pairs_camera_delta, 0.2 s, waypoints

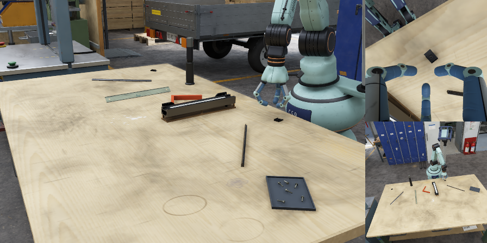R 327 -57 1424, 1 94 34, -47 30 -83, 38, tips 0 -28 133, 23 13 132, -23 13 132. Base. Camera 489, -1 -94 -34

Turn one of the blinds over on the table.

position x=+6 y=+16 z=+3 rotation rx=-0.3 ry=+5.0 rz=+1.6 grip=-20 thumb thumb_x=+0 thumb_y=+5 thumb_z=+0 index index_x=-15 index_y=-8 index_z=-9 middle middle_x=+15 middle_y=-8 middle_z=-9
